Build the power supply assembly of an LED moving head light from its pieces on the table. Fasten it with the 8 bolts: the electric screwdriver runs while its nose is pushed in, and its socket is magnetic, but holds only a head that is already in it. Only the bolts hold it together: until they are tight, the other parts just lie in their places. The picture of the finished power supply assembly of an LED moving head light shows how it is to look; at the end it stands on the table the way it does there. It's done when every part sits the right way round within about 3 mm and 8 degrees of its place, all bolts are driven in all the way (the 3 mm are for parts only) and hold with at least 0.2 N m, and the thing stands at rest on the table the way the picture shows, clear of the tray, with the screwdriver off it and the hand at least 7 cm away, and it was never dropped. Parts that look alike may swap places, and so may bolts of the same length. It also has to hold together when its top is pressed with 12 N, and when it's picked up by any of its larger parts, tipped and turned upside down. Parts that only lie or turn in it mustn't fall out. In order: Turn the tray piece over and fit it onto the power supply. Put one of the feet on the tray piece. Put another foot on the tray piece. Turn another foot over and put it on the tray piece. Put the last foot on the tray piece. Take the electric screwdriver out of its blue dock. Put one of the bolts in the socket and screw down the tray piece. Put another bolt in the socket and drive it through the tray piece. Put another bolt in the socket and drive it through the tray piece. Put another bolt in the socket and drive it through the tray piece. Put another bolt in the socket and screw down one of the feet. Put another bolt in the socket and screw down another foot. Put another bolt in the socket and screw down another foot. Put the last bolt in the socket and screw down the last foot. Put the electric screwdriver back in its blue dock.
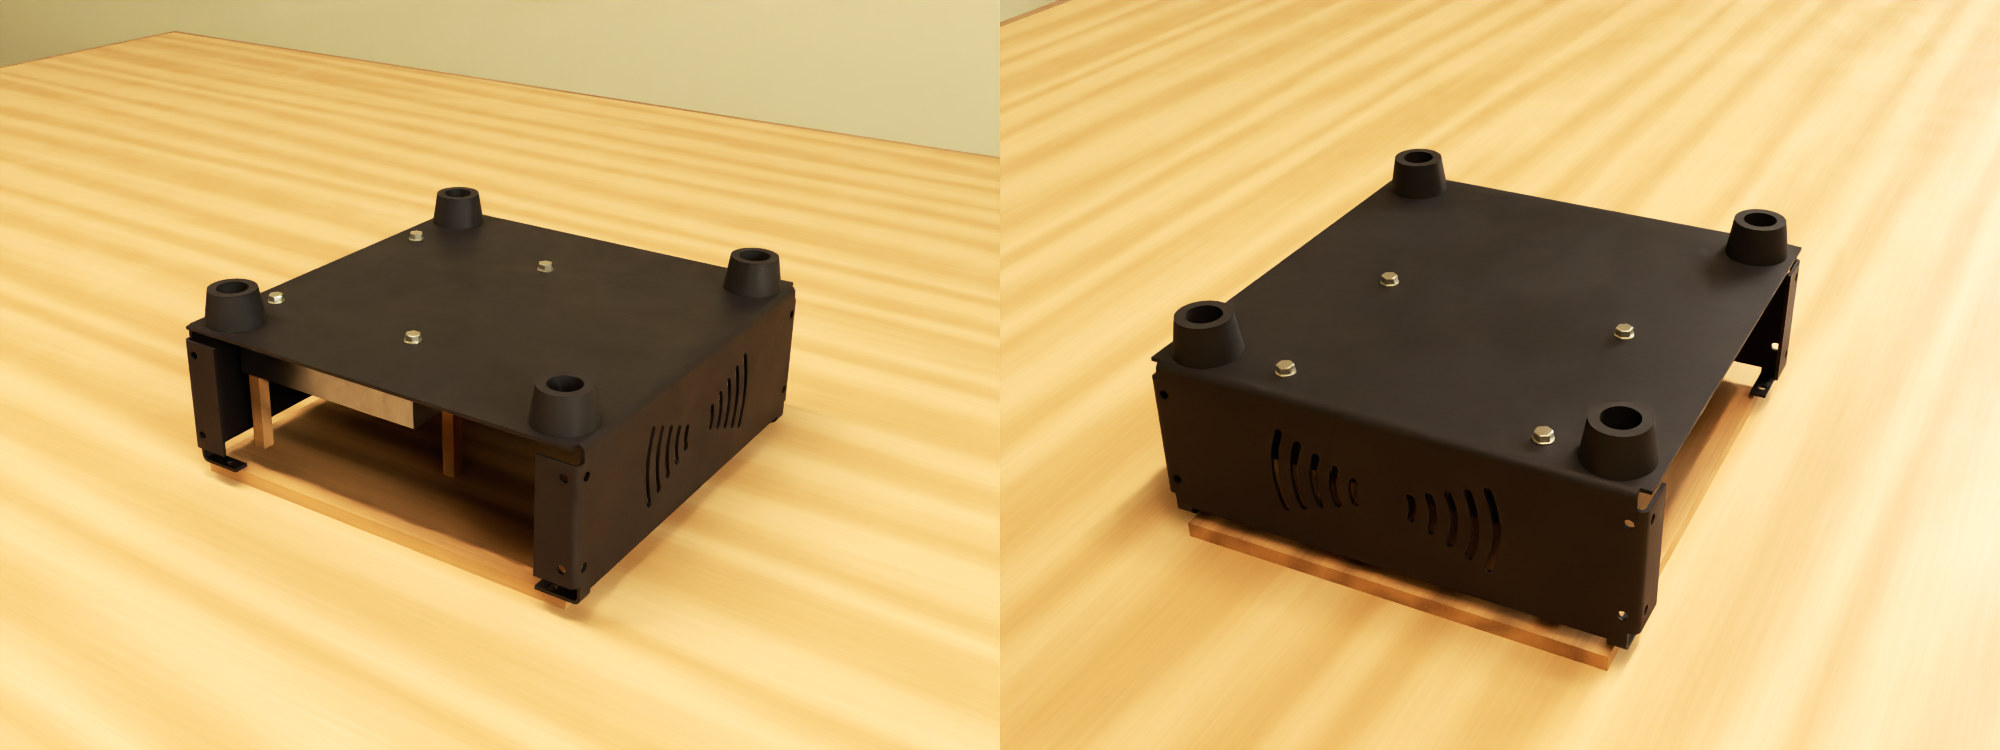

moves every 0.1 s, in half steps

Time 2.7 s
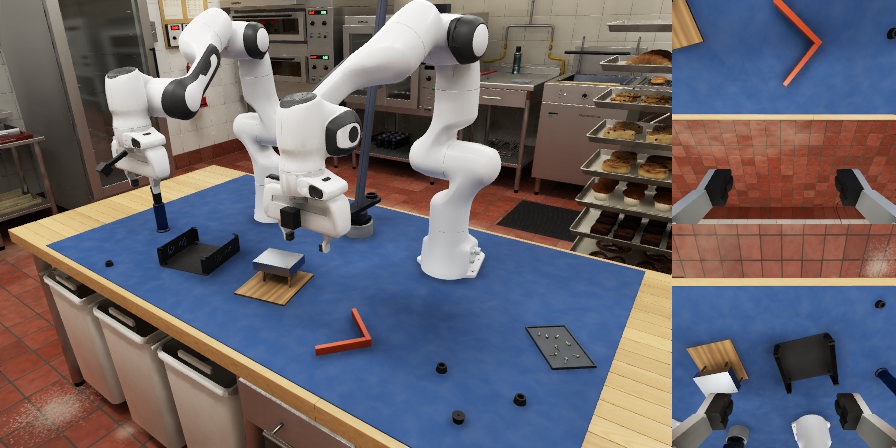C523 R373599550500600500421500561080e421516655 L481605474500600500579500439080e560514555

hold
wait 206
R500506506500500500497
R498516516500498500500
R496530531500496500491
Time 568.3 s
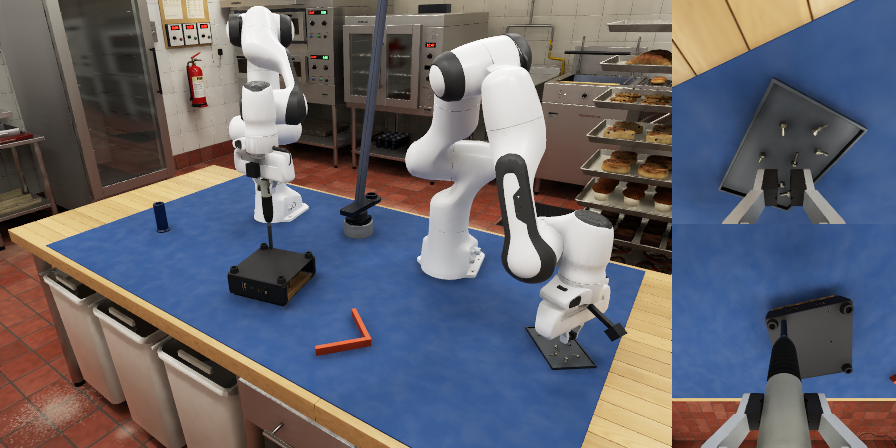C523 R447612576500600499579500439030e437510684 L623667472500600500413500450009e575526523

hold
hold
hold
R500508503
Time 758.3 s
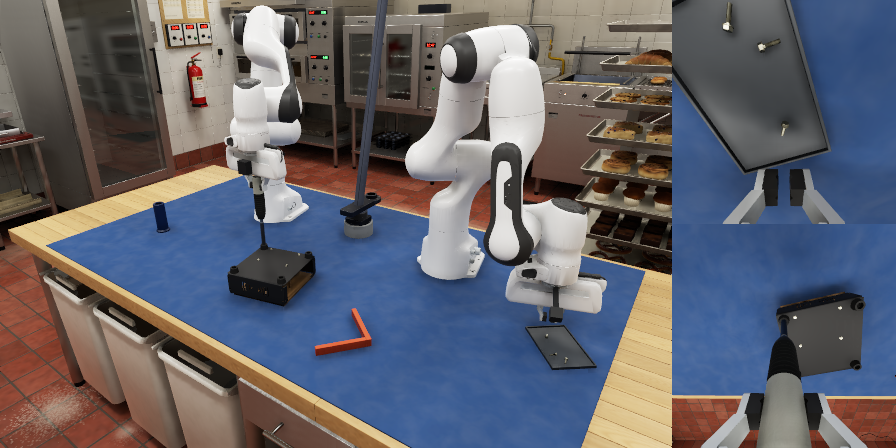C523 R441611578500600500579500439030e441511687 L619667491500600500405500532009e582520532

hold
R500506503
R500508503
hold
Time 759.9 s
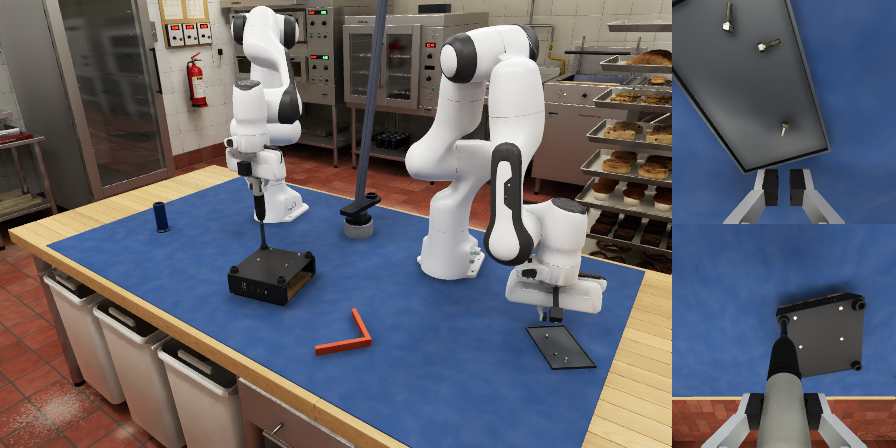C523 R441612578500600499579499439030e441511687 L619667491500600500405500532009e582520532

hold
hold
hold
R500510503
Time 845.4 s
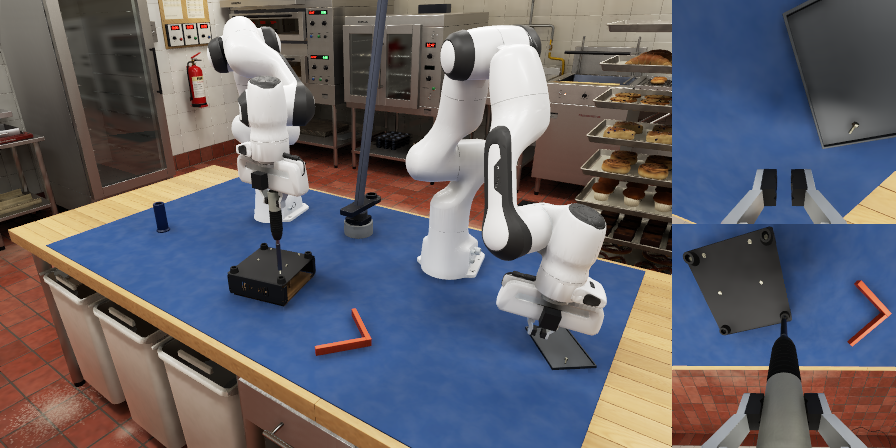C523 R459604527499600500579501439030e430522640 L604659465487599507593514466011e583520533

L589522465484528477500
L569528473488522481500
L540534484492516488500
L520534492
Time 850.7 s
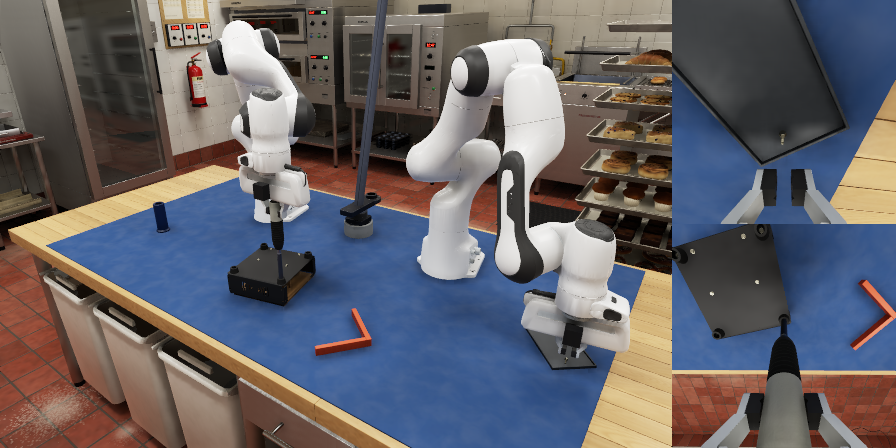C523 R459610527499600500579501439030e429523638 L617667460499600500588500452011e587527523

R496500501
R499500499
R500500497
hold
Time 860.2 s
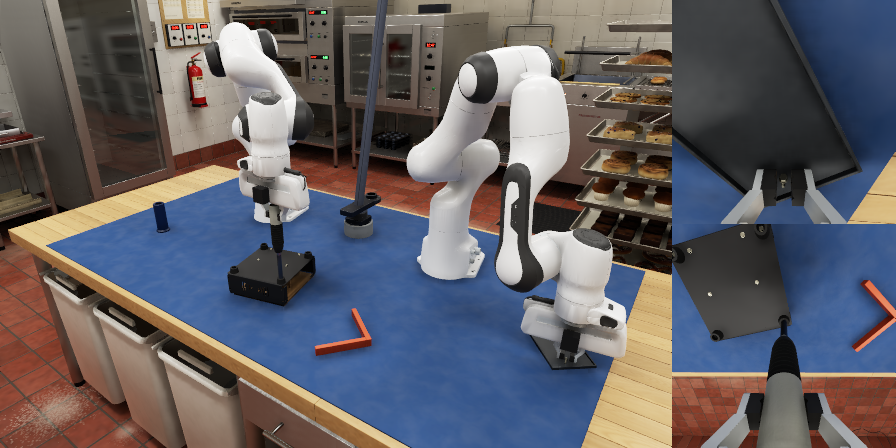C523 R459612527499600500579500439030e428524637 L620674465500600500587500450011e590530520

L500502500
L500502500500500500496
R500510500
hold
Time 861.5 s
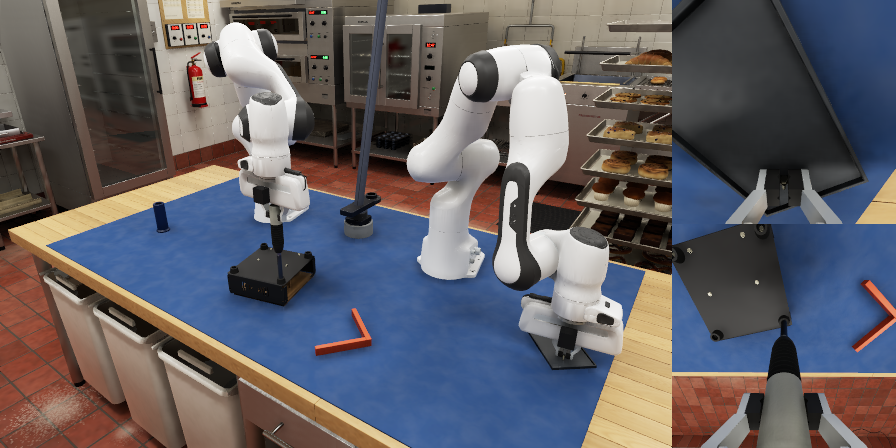C523 R459612527499600500579501439030e428524637 L620674468500600500587500450006e590529521

hold
hold
L500500500501500499506
hold
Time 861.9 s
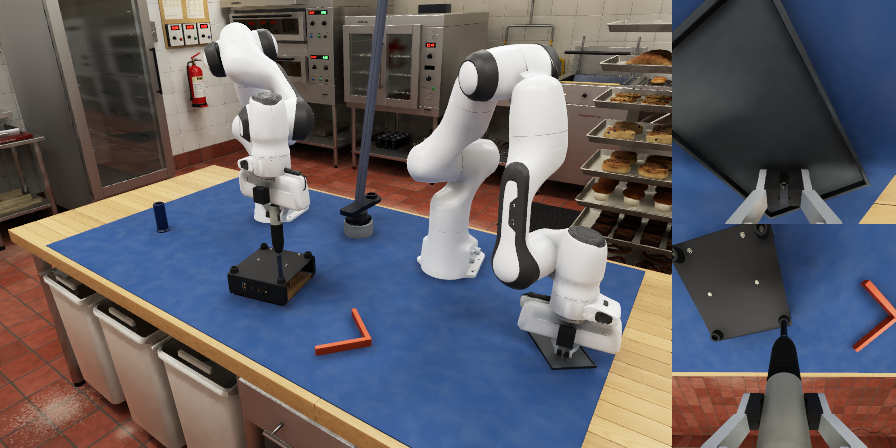C523 R459612527499600500579501439030e428524637 L619674469500600500587500450006e590529521

hold
hold
hold
L499490499
L500478497
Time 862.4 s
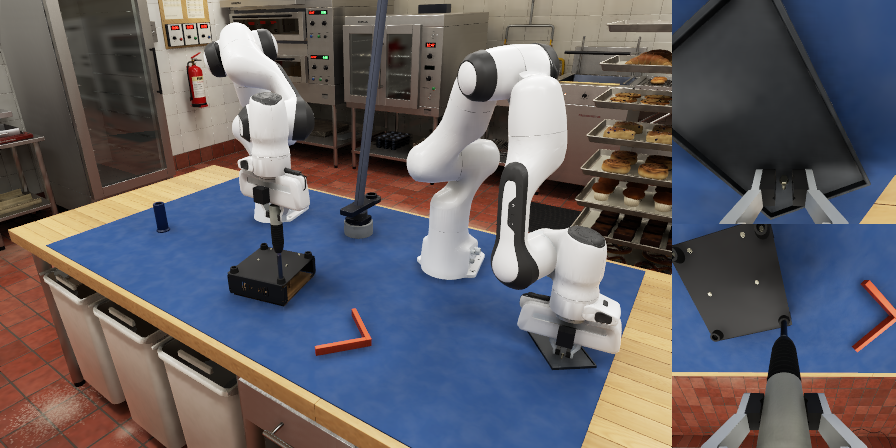C523 R459612527499600500579501439030e428524637 L619674469500600500587500450012e590529521

L493470484500500500503
L482472473500500500497
L478478466
R499510501 L484486471
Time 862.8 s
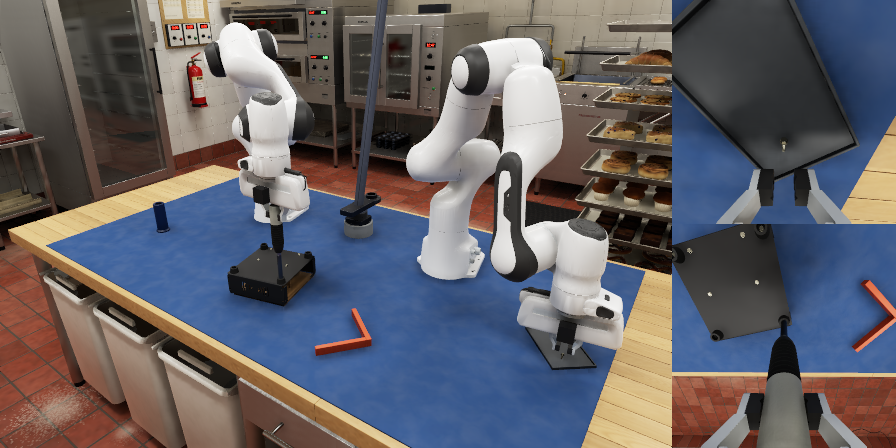C523 R459612527499600500579501439030e428524637 L617668464500600500587500450014e587526524

L491492481
hold
L500500500
hold
hold
L500500500
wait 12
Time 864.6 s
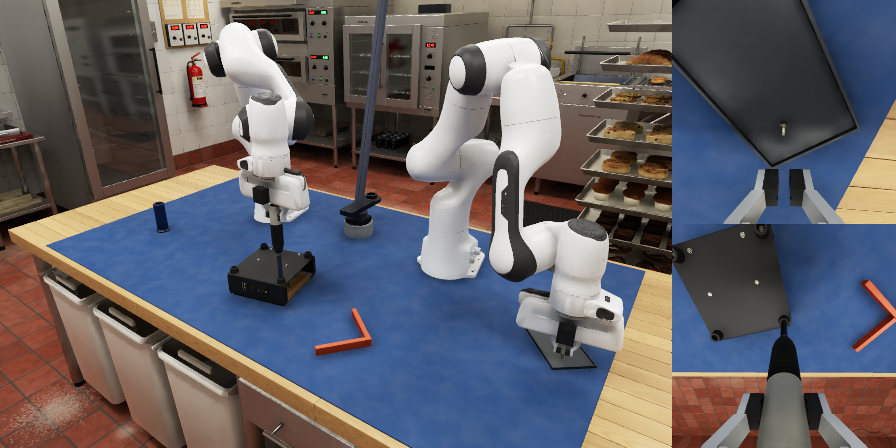C523 R459612527499600500579501439030e428524637 L615667462500600500587500450008e586526524

hold
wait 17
L503504506500496500500
L508514514500490500500
L511522517500486500500
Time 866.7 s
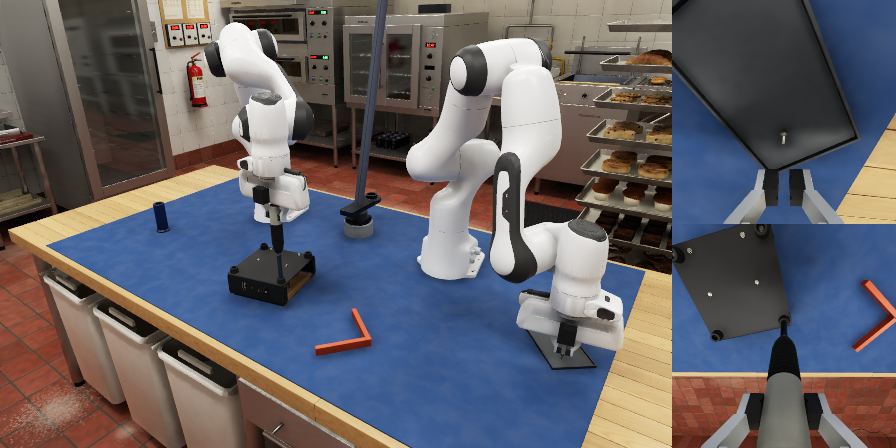C523 R459612527499600500579501439030e428524637 L617669464500600500589500454008e586527523

L510526516500486500500
L507524510500490500500
L503518506
L500512500
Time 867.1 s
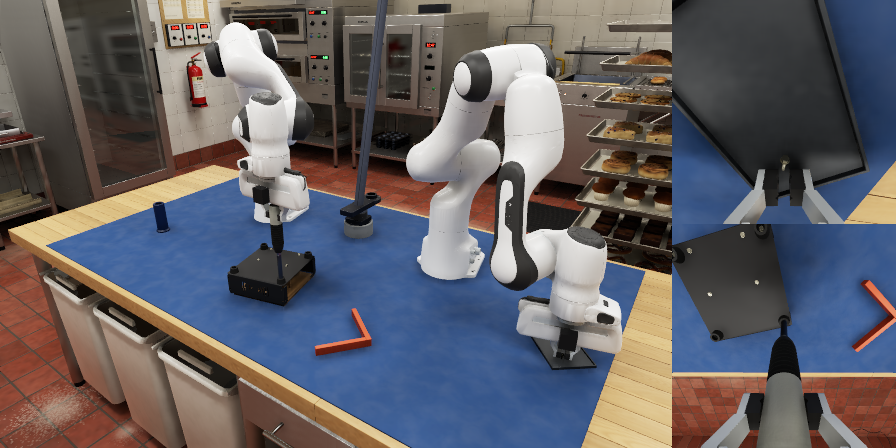C523 R459612527499600500579501439030e428524637 L617673465500600500591500459008e588529521

L500508497
L501506499
hold
L500502500
L499504501
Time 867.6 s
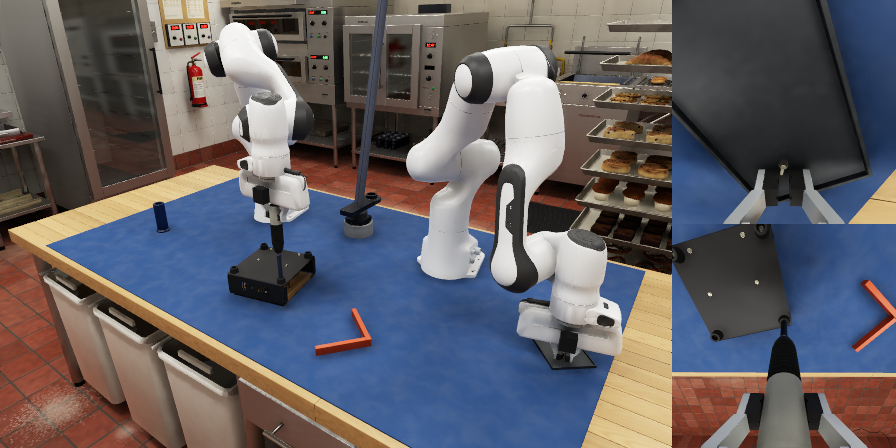C523 R459612527499600500579501439030e428524637 L618674465500600500591500459008e588530519

hold
hold
L500502500500500500492
hold
hold
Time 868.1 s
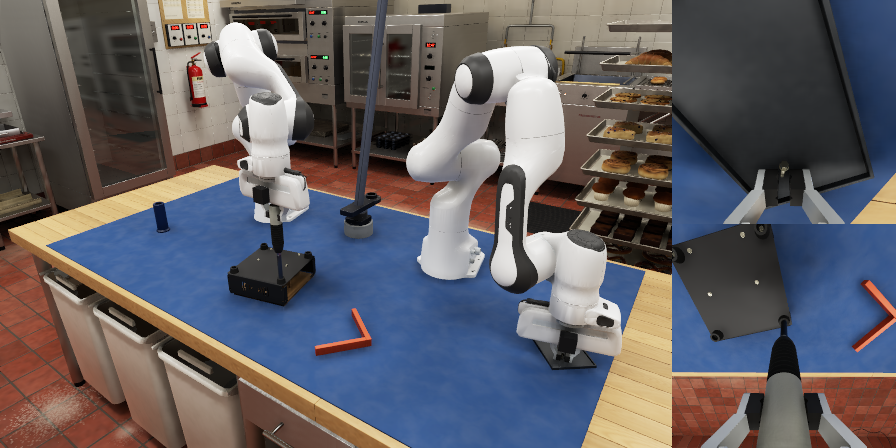C523 R459612527499600500579501439030e428524637 L617675465500600500591500459004e588530519

hold
hold
hold
hold
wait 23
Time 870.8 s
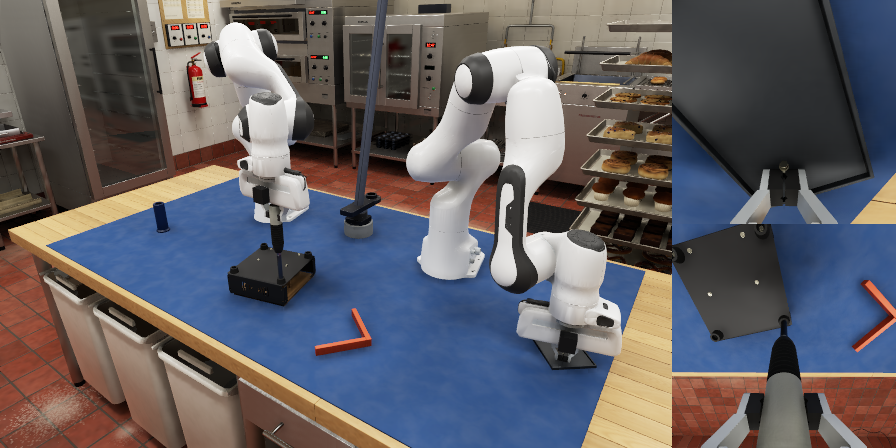C523 R459612527499600500579501439030e428524637 L618675465500600500591500459002e588530519

hold
hold
hold
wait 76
L499496501
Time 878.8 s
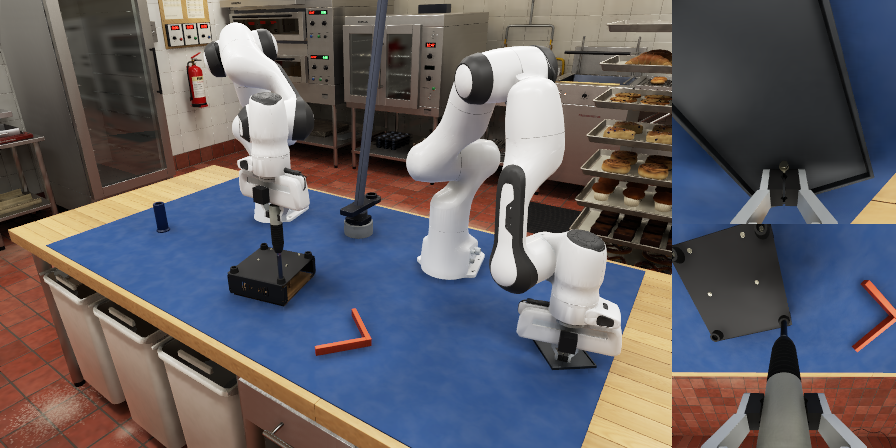C523 R459612527499600500579501439030e428524637 L618675465500600500591500459002e588530519

L496482501500498503500
L480472505503494506500
L456470515508486512500
L430474525512478519500
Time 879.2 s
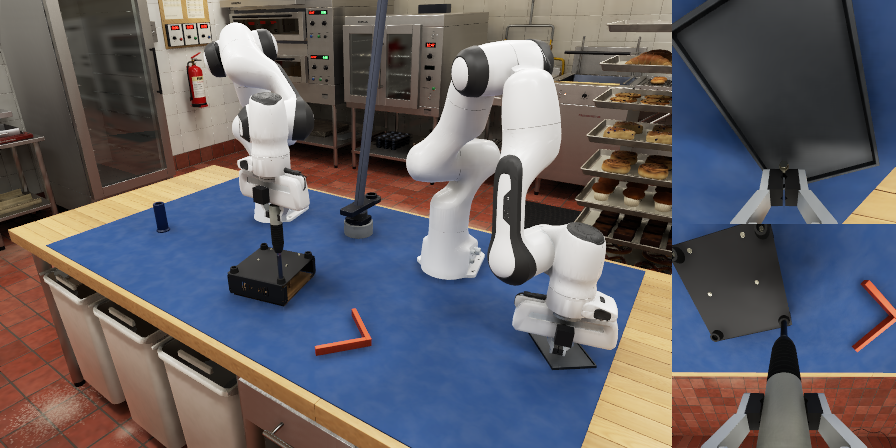C523 R459612527499600500579501439030e428524637 L613670467496600502593505464002e586526524

L416474531515472522500
L406476535518472522500
L402478533519472523500
L402478533522472523500
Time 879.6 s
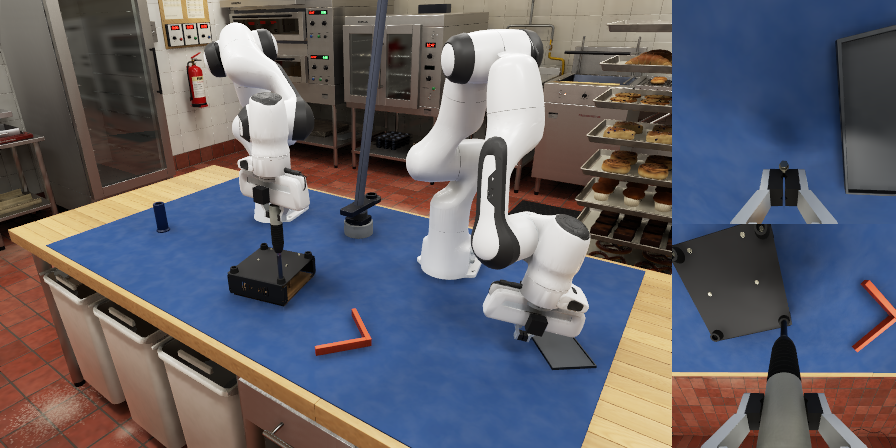C523 R459612527499600500579501439030e428524637 L594665473479597510596522486002e583521531

L403478532524472522500
L405478530524472522500
L403480529524472522500
L403478529525472520500
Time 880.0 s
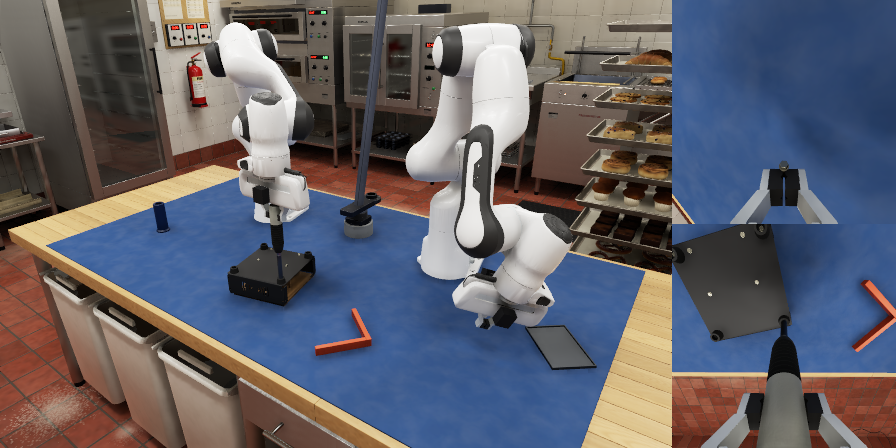C523 R459612527499600500579501439030e428524637 L574661480461590519592537511002e579519536

L402476533529474519500
L402474533529476519500
L399476533529476519500
R500504503 L400478532531476518500
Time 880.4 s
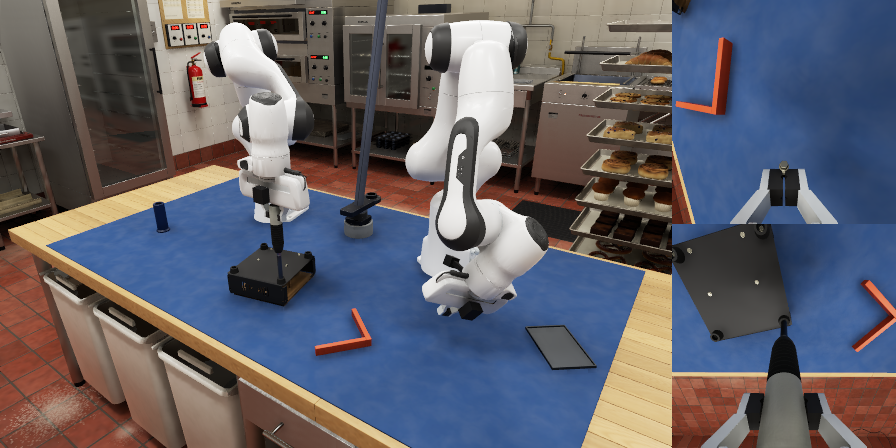C523 R459612527499600500579501439030e428524637 L553656486446579528583544536002e576517539

R500488503 L402476533532478516500
R500472503 L403476532532480516500
R503458500 L405478530532480516500
R507446496 L405480530535480516500
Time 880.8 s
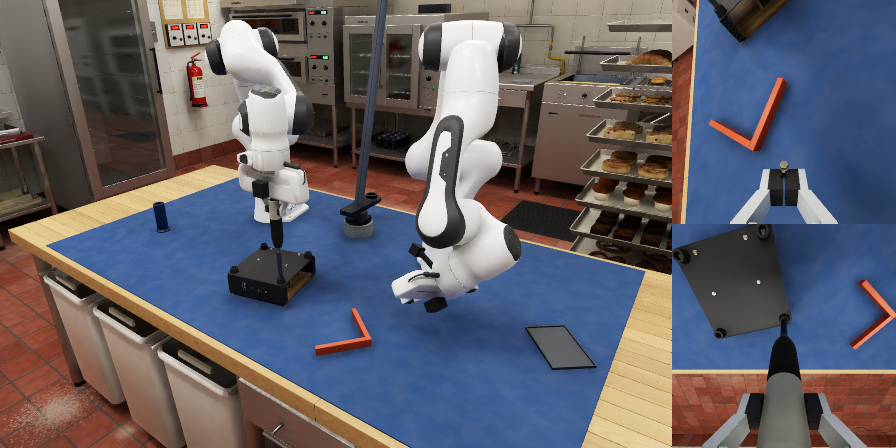C523 R459608528499600500579501439030e428523639 L532651493433565535570541558002e572517539

R513442488 L405478530536482515500
R517444483 L403476532536484515500
R519444479 L403476532536484515500
R519448479 L404476533536484515500
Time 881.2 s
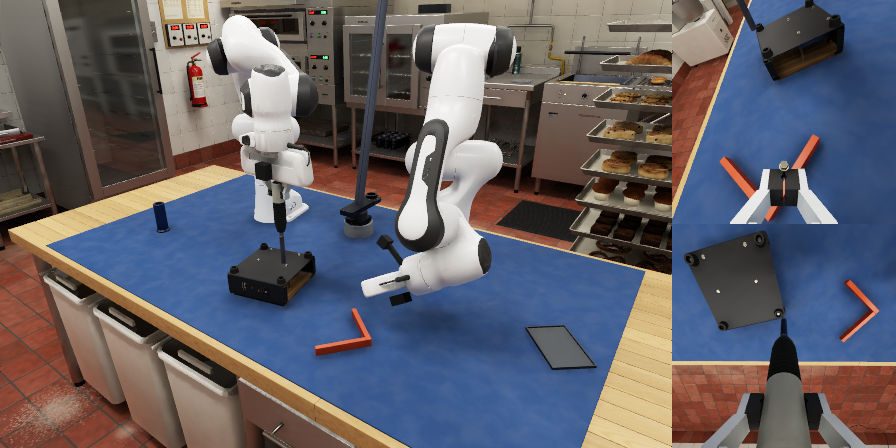C523 R462596525499600500579501439030e430523638 L512646500422548541558529576002e568519536

R518450478497500500500 L406476532538486514500
R523456478 L406474532539488512500
R527462474 L406474532539490512500
R533472471 L410478530536492512500
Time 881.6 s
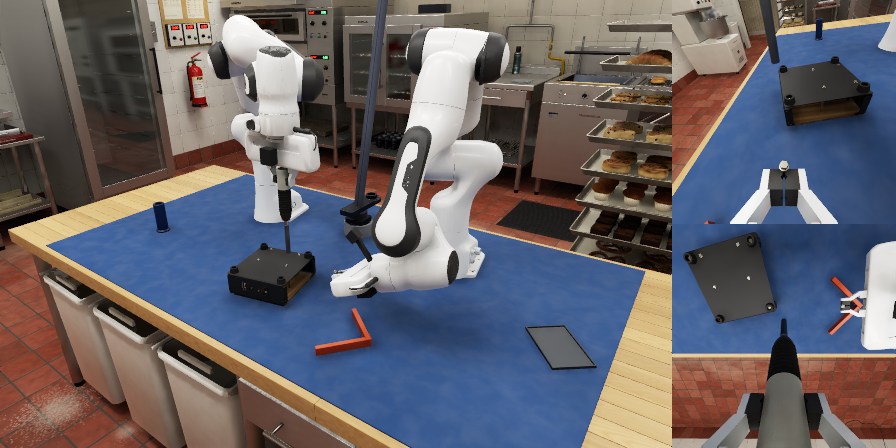C523 R467587520499600499579500439030e431525635 L492641506415528545549511586002e564521533

R542482471 L419486528528494509500
R543492473 L433492525518496508500
R536498477 L451496521
R523500484 L471500513504498502500e496504493
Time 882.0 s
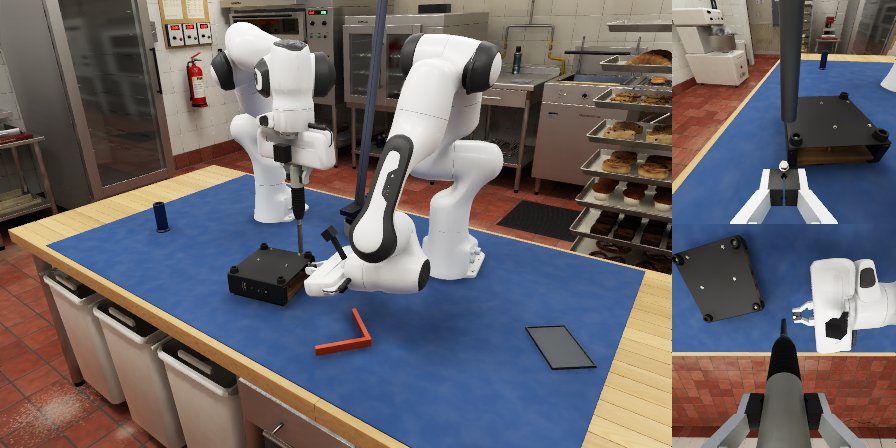C523 R475584514499600499579501439030e434531627 L478639512413517546547501588002e559524529

L487500507
hold
R500498500499500499500
hold
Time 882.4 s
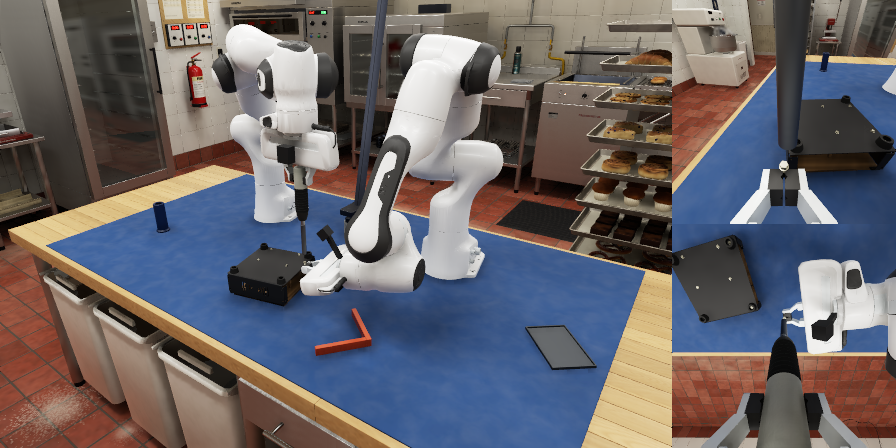C523 R476585513499600499579500439030e434532626 L476639513413517546546500589002e560524529

hold
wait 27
R500502500
R499510499
R497518497
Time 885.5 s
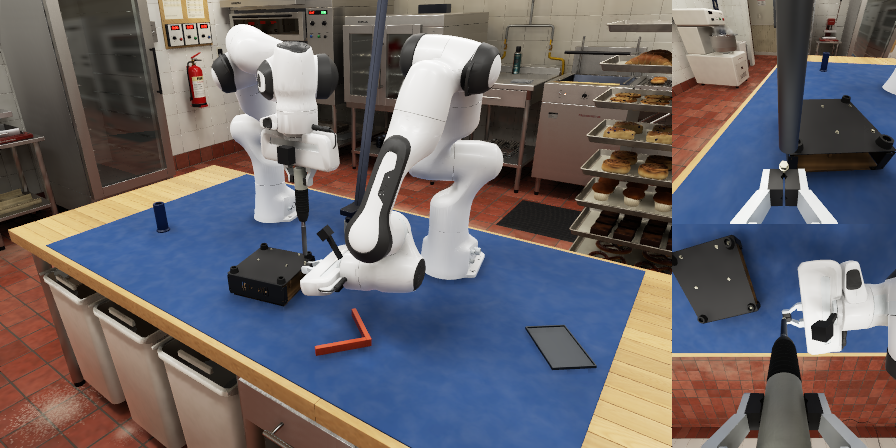C523 R477586513499600499579500439030e434532626 L476639513413517545546500589002e560524529

R497520497
R499516499
R500512500 L500498500
R500512500
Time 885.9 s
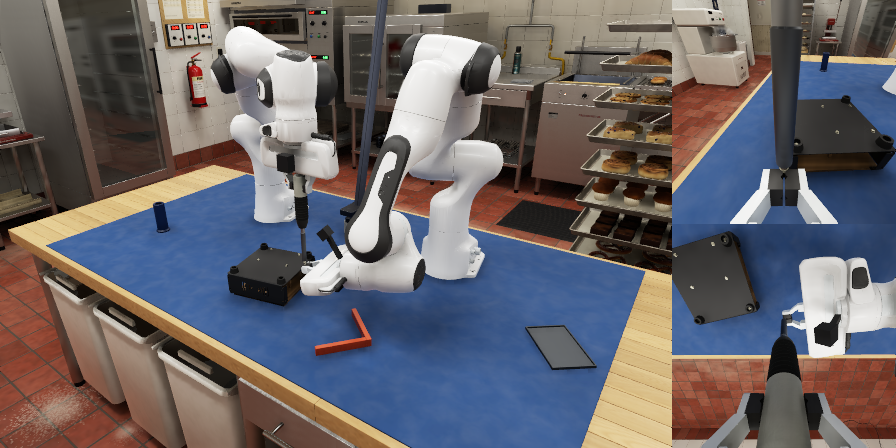C523 R476590513499600499579500439030e434532626 L476639513413517545546500589002e560524529

R501508499
R500508500500504500500
R501504499500518500500
R501502499500530500500
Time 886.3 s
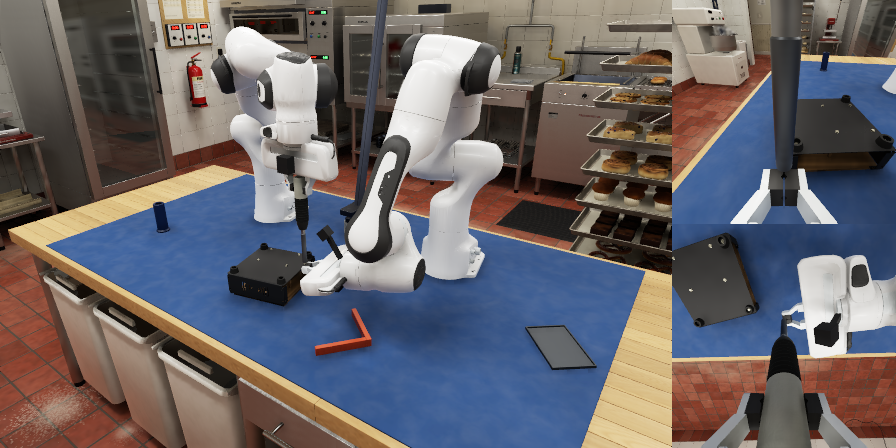C523 R476590513499600499575500434030e434533626 L476639513413517545546500589001e560524529

R503502500500536500500
R501502501500536500500
R498502504500536500500
R498502504500534500500
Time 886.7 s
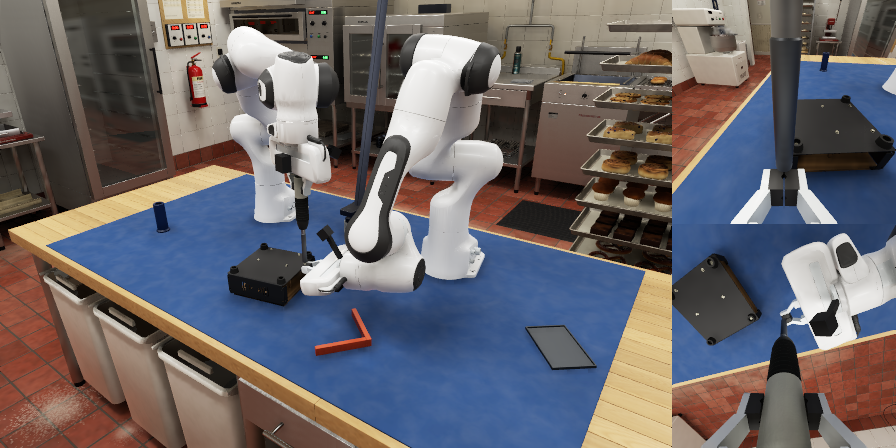C523 R476590513499600499555500417030e435532626 L476639513413517546546500589001e560524529

R496500501500534500500
R497500497501534501500
R499500496501536501500
R504502496501536501500
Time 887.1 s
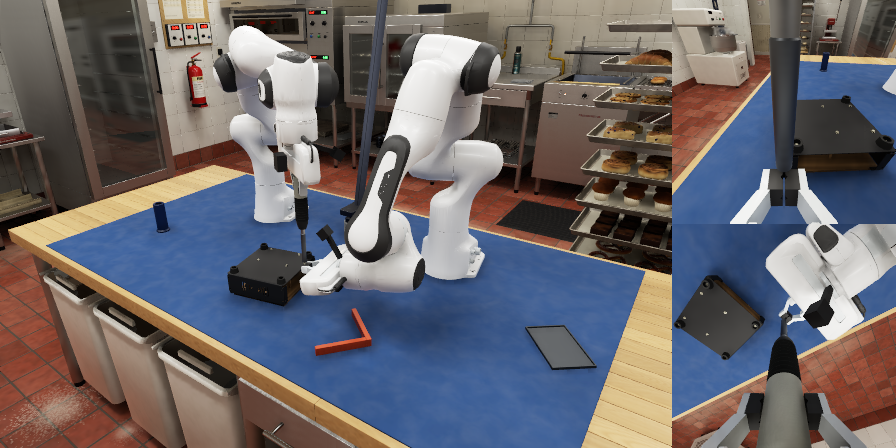C523 R476590512499600500532500405030e436532626 L476639513413517545546500589002e560524529

R506500500499534501500
R504500504499534501500
R500498506500534500500
R497500503501536499500 L500500500
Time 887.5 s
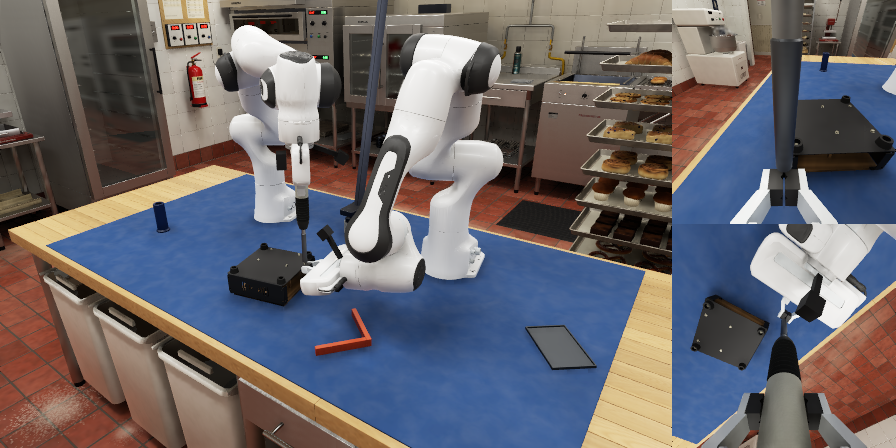C523 R477590513498600500506500400030e437532626 L476639513413517546546500589002e560524529

R497500500500536500500
R499500499501534501500
R500498500501534501500
R501498501500540500500
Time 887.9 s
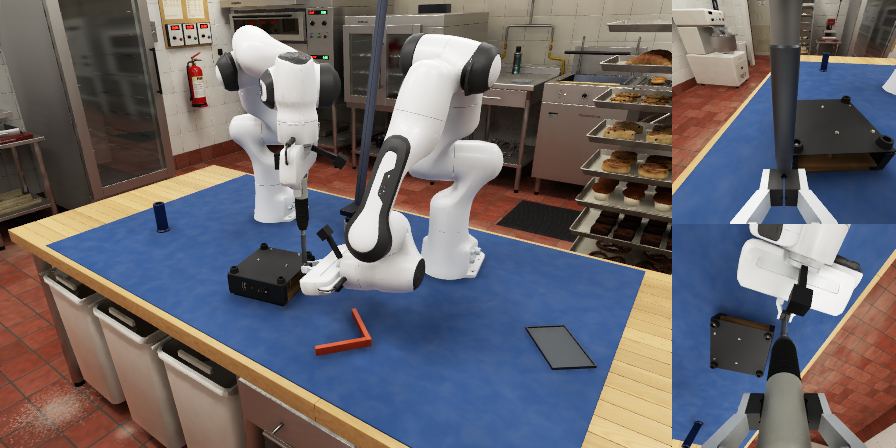C523 R476590513498600500479500402030e438532626 L476639513413517546546500589002e560524529

R503500503500554500500
R501500501500566500500
R500502500500572500500
R500502500500564500500
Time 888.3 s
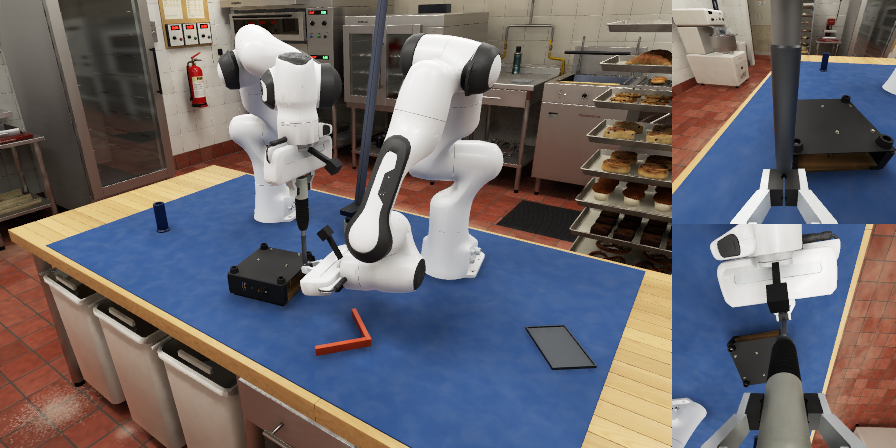C523 R477591513498600500437499422030e439532627 L476639513413517545546500589001e560524529

R500502500500538500500
R500500500
hold
hold
